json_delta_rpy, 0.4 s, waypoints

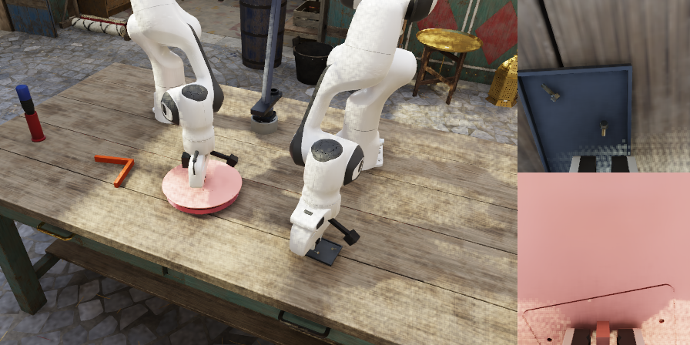R 432 -20 812, 0 1 -100, 93 36 0, 18. L 533 364 800, 0 0 -100, 98 -18 0, 10. Camera 1332 540 1603, -74 -31 -59, -40 92 2

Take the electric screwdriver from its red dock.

{"right": {"position": {"x": -0.8, "y": 0.5, "z": 56.1}, "rotation": {"roll": 0.0, "pitch": 0.1, "yaw": 0.0}, "grip": 0.25}, "left": {"position": {"x": 0.1, "y": 0.0, "z": 0.1}}}
